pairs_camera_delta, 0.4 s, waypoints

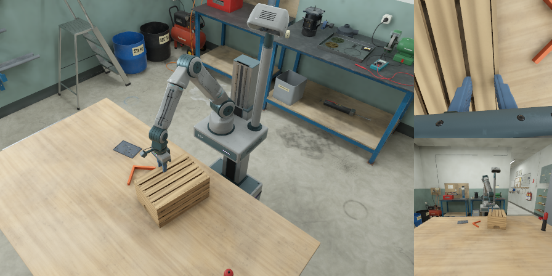R -226 148 1562, -1 73 68, -62 -54 57, 32. Base. Camera 1351, 2 -73 -68

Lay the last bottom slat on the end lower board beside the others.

position x=+0 y=+0 z=+0 grip=+15
